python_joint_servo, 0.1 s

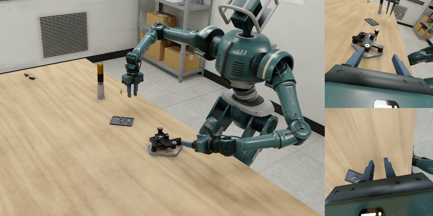R joints 89 75 -104 104 -94 76 -60, 411 -396 78, 0 0 -100, -100 0 0, 28. L joints 39 50 -51 88 -52 62 -84, 463 141 98, 0 -93 -37, -100 0 0, 80. Torso joints 353. Base. Camera 1401 1041 948, -57 -67 -48, -78 62 6
right.servo_j([1.560, 1.309, -1.820, 1.820, -1.640, 1.319, -1.050])
right.gripper.move(0.028)
left.servo_j([0.677, 0.879, -0.888, 1.534, -0.902, 1.083, -1.466])
left.gripper.move(0.080)
torso.move(0.353)
base.move(0.000, 0.000, 0.000)

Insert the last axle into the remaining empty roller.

right.servo_j([1.541, 1.398, -1.809, 1.750, -1.628, 1.310, -1.208])
